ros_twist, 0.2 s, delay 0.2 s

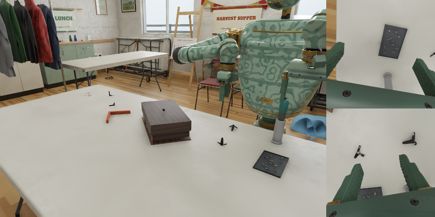R 370 -127 200, 0 0 -100, -99 -14 0, 58. L 531 203 292, 0 0 -100, 1 -100 0, 110. Base. Camera 1270 286 515, -70 -61 -36, -65 76 -1

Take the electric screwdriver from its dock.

right_twist: {linear: {x: -0.092, y: 0.202, z: 0.044}, angular: {x: 0.01, y: 0.02, z: 0.58}}
right_gripper: {position: 0.058}
left_twist: {linear: {x: 0.000, y: 0.000, z: 0.000}, angular: {x: 0.00, y: 0.00, z: 0.00}}
left_gripper: {position: 0.110}
cmd_vel: {linear: {x: 0.000, y: 0.000}, angular: {z: 0.00}}
